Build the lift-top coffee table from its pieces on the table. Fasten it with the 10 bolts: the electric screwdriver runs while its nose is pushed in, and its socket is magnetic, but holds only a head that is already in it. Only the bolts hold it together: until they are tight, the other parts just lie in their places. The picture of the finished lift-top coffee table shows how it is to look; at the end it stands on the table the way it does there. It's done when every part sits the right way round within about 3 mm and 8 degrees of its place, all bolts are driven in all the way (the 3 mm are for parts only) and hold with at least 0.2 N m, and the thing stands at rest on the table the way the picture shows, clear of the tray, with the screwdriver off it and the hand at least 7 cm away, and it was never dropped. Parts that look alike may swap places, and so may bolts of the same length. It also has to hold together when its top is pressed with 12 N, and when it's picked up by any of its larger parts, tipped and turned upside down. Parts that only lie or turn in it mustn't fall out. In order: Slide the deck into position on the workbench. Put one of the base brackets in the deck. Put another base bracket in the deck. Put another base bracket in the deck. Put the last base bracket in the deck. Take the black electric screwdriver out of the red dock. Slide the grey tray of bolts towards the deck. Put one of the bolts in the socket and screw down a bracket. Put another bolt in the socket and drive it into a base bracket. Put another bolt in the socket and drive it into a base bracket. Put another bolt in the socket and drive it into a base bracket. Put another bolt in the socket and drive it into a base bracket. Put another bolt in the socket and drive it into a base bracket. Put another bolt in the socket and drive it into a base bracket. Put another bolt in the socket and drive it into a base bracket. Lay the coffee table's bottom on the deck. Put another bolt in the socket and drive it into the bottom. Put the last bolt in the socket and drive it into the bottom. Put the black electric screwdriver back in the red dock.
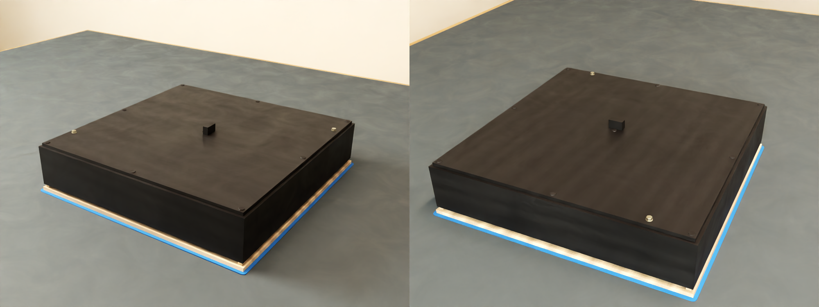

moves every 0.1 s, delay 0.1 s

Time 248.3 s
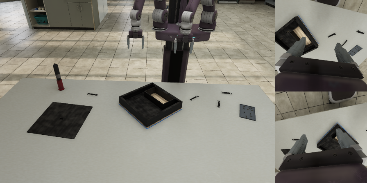C534 R495642605500600500600501494094e521528636 L575638573500600499600500494094e608536616

R501499501 L501499501
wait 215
R501499501500500500460
R505501498500498500460 L506500501500499500500
R509504493500496500467 L513502500500497500500
R517508485500492500500 L524505499500494500500
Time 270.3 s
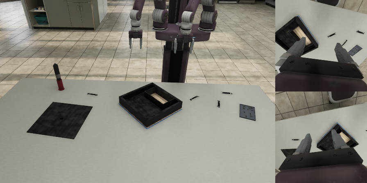C534 R496642604500600501600500495053e521528635 L576638573500600500600500494094e608536616

R526513476500488500500 L534507498500492500500
R532516471499485500500 L542508498500490500500
R534517469499485500500 L547509498500488500500
R535518468499484500500 L550509498499486500500
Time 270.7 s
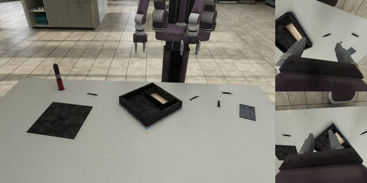C534 R505648595499600501599501510047e524532627 L588641571500600500600500505094e614535614

R537520467500484499500 L553510498499485500500
R537520466499485499500 L555511498500484499500
R538520465499485499500 L556512497500483499500
R538520465499486500500 L553512497500483499500
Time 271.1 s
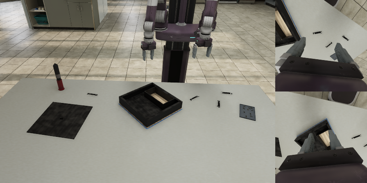C534 R519656581499600501595500532047e529539614 L610645570499600499597501526094e624534612

R538520466499487500500 L551511497500484499500
R537520466498488499500 L550510497500484499500
R535519467498490499500 L549511497500485499500
R534518469498491499500 L550511497500484499500
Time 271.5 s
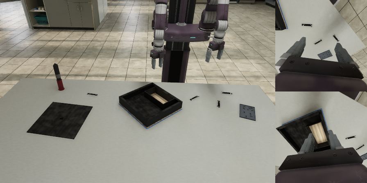C534 R534665566499600501587501549047e538549603 L631650568499600500588501547094e634536608

R533517470499491499500 L553511497500483499500
R526514476499493499500 L554511497499483499500
R517509483499495499500 L555512497499484498500
R509504492 L553511497500485498500
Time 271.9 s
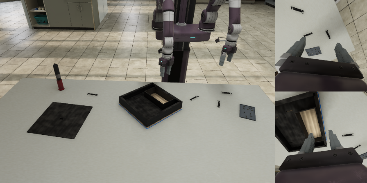C534 R547672554499600500581500559047e546559595 L652655566499600499574501567094e647539604

L551511497500486499500
R500499500499500500500 L546510497500487499500
R499499501 L542509497500489499500
L534507497500491499500
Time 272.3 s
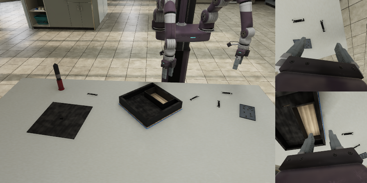C534 R550673552500600500580501561047e547561594 L673660565499600500559501580094e659545602

L524504498500494499500
L513501499499497498500
L504500501
hold
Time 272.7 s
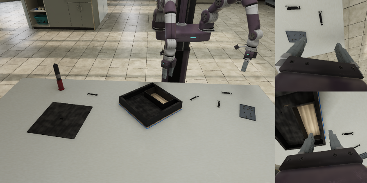C534 R550673551499600499580501561047e547560594 L684663564500600500552500586094e666549601

L499499501500500500500
hold
hold
hold
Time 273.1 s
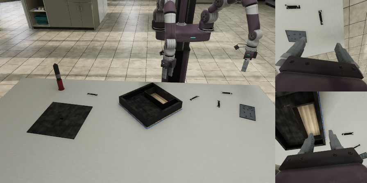C534 R550673552499600499580501561047e547560594 L684663564500600499551500586094e666549601

hold
R499503501 L499502501
R499510501e500512499 L499510501e500511498
R499519501e500521500 L500519501e500520499
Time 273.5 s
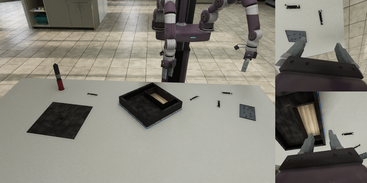C534 R549674552499600499580501561047e547561594 L684664564500600499551500586094e666550601

R499526501e500528500 L500525501e500527500
R499528501e500530500 L500527501e499530500
R500529501e500531500 L499529501e499531500
R500527501e500529500 L499527501e499529500
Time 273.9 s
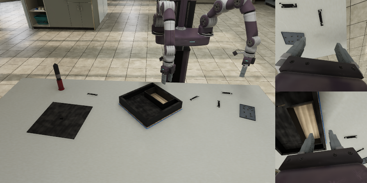C534 R549685552499600500580501561047e547571594 L684675563500600500551500586094e666560601

R499523501 L499523501e499525500
R499516501 L499516501
R499508501 L499507501
hold
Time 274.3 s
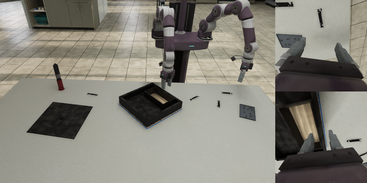C534 R549694551499600499580501561047e547581594 L684684563500600500551500586094e666570601

hold
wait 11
R499500501
R499504501
R498510501
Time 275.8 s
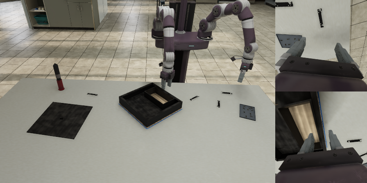C534 R549694551499600499580501561047e547582594 L684684564501600499551500586094e666570600

R498517500
R497521499500501500500
R498523500
R499521500
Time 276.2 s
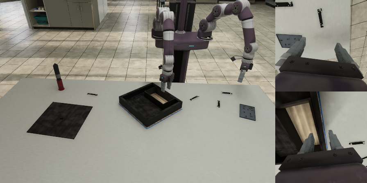C534 R549701551499600500580501560047e547587591 L684684564501600499551500586094e666570600

R499515501
R499509501
R499504501
hold
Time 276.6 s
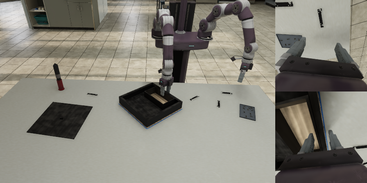C534 R549708551499600500580501560047e547593590 L684684564501600499551500586094e666570600

hold
R500499501500500500460
R500499501500500500460
R499499501500500500460
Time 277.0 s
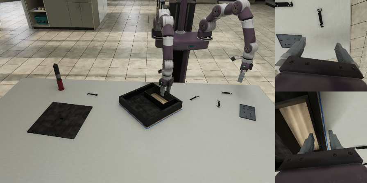C534 R549708551499600500580501560040e547593590 L684684564501600499551500586094e666570600

hold
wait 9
R500499503500499500500
R500499505
R499499509500496500500
